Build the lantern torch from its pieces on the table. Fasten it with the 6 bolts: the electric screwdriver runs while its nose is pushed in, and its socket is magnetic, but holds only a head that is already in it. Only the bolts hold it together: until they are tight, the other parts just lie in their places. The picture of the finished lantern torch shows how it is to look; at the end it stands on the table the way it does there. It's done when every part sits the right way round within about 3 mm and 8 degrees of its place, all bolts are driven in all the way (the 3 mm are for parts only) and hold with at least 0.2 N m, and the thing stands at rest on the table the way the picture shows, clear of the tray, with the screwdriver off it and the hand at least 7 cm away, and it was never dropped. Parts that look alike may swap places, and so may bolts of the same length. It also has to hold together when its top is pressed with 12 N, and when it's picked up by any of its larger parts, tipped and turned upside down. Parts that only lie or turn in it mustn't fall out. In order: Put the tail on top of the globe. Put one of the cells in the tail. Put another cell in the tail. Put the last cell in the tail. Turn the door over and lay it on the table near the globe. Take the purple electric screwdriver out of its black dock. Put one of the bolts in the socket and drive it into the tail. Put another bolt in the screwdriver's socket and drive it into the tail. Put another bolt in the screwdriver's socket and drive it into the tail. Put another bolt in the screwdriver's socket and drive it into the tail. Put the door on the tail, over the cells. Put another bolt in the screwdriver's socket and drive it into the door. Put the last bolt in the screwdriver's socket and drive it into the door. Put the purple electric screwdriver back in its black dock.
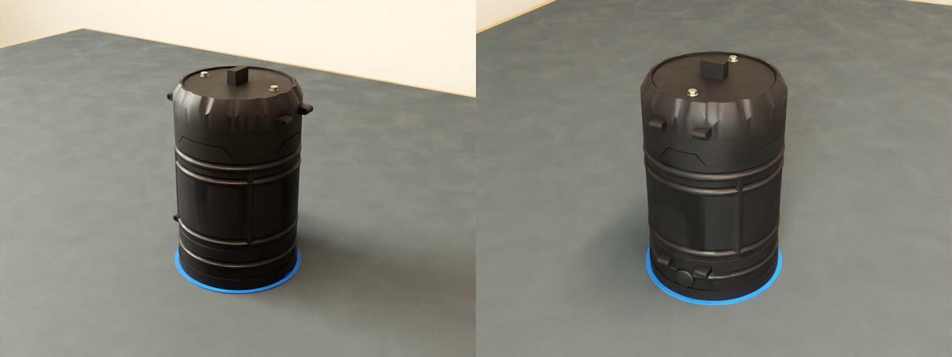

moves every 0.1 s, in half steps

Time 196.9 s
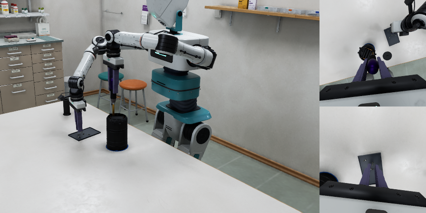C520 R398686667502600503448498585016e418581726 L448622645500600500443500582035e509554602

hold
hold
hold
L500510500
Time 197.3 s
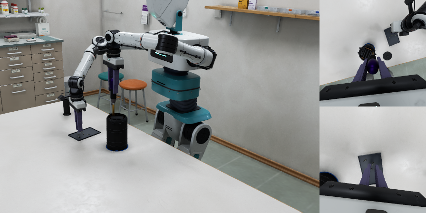C520 R398686667502600503448498585016e418581726 L448623645500600500443500582035e509554602

hold
hold
hold
hold
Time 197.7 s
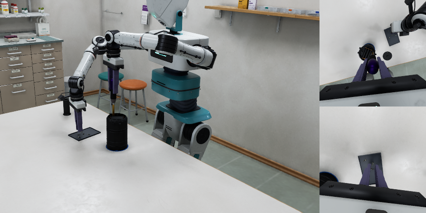C520 R398686667502600503448498585016e418581726 L448623645500600500443500582035e509554602

hold
L500510500
hold
hold
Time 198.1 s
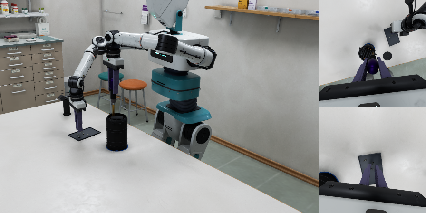C520 R398686667502600503448498585016e418581726 L448623645500600500443500582035e509554602

hold
hold
L500510500
hold
